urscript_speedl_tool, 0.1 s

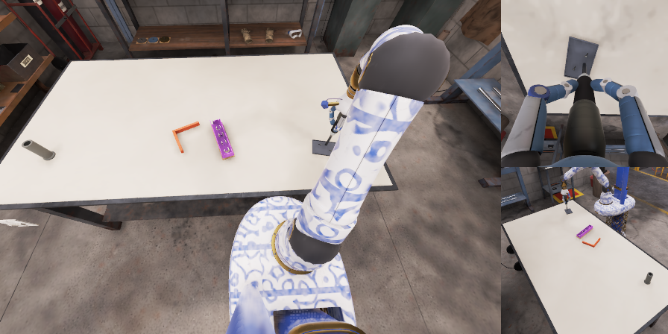R 345 558 495, 2 100 0, 43 -1 90, 23, tips 0 -19 146, 17 9 146, -17 10 146. Base. Camera 700, 0 88 48, 100 0 0

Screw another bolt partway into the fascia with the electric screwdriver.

speedl(in_tool([0.003, -0.001, 0.020, 0.00, 0.00, 0.00]), a=5)
rq_move(241)
set_thumb([0.000, 0.000, 0.000])
set_index([0.000, 0.000, 0.000])
set_middle([0.000, 0.000, 0.000])
set_base([0.000, 0.000, 0.00])
